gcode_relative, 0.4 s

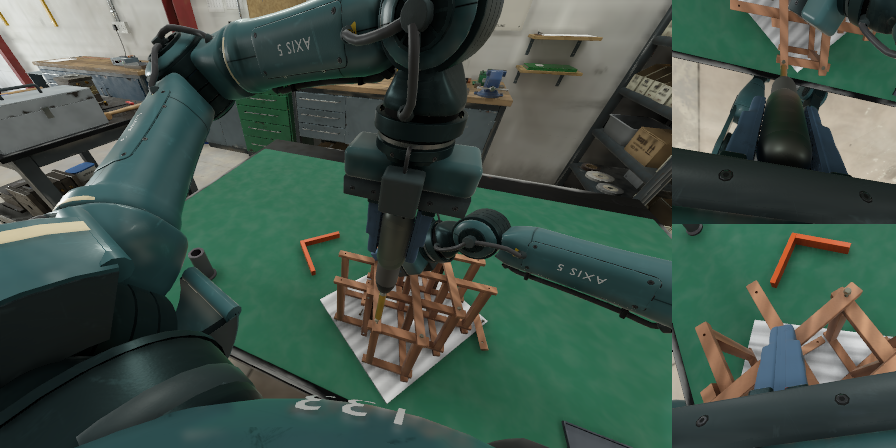R 434 193 187, 2 72 -69, 100 -2 0, 0. L 302 122 362, 1 0 -100, 26 -96 0, 34. Base. Head 37 40. Camera 96 51 570, 61 46 -65, 60 -80 0

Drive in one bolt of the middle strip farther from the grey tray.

T1 G91 G1 X0.0 Y0.0 Z0.0 A0.0 B0.0 C0.0 S0.1
T2 G91 G1 X4.0 Y1.9 Z-12.9 A0.0 B0.0 C0.0 S0.0
